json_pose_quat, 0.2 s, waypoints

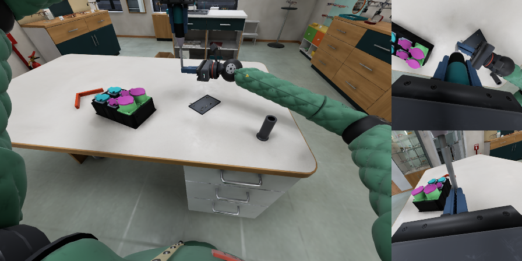R 779 136 172, 18 98 -10, 98 -18 0, 3. L 782 147 323, 0 0 -100, 1 -100 0, 36. Base. Camera 143 10 447, 69 8 -72, 12 -99 0
{"right": {"position": [0.779, 0.136, 0.172], "rotation": [0.429, -0.570, -0.477, -0.513], "gripper": 0.003}, "left": {"position": [0.782, 0.147, 0.323], "rotation": [0.002, 1.000, 0.006, 0.000], "gripper": 0.036}, "base": [0.000, 0.000, 0.000]}

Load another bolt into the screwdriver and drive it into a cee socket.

{"right": {"position": [0.779, 0.136, 0.173], "rotation": [0.429, -0.571, -0.477, -0.512], "gripper": 0.007}, "left": {"position": [0.782, 0.146, 0.323], "rotation": [0.003, 1.000, 0.006, 0.002], "gripper": 0.030}}
